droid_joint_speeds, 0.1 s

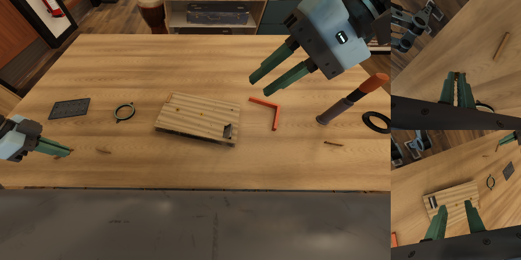R joints 125 53 -67 120 -63 80 -97, 417 -128 289, -1 55 -84, 20 82 54, 32. L joints 114 96 -90 124 105 -74 -29, 353 397 87, 1 -35 -93, 80 57 -21, 7. Torso joints 345. Base. Camera 202 1 470, 51 1 -86, 1 -100 0

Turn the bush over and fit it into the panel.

[-0.64, 0.27, 0.12, 0.15, 0.04, -0.87, -0.19, 0.70, -0.08, -0.33, 0.04, 0.00, 0.56, 0.42, -0.84, 1.00, 0.000, 0.000, 0.000, 0.00]
